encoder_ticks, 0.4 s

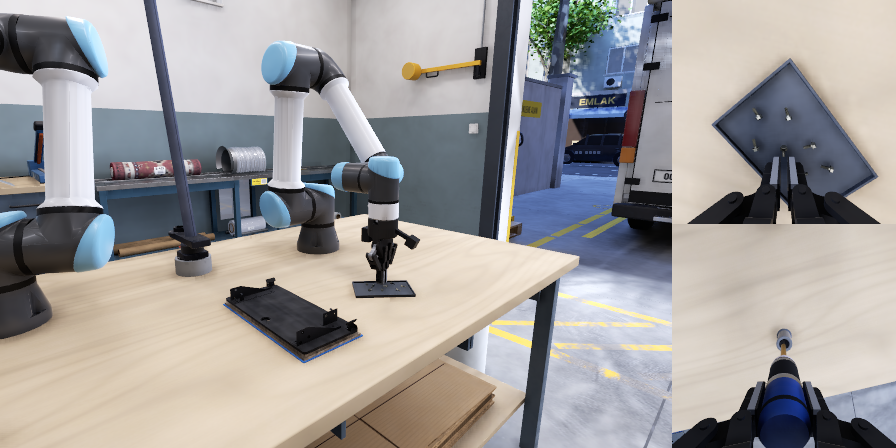R joints -27 -16 108 92 90 -13, 452 -471 315, 0 0 -100, 26 97 0, 35. L joints -3 6 136 141 90 -171, 450 310 37, 0 1 -100, 22 -98 -1, 6. Camera 1067 -408 379, -72 66 -22, 67 74 0
1736,1863,3282,3096,3069,1904,35,2010,2112,3597,3658,3075,103,6

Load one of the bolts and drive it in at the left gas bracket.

1736,1863,3280,3095,3069,1904,26,2009,2117,3598,3665,3075,95,8
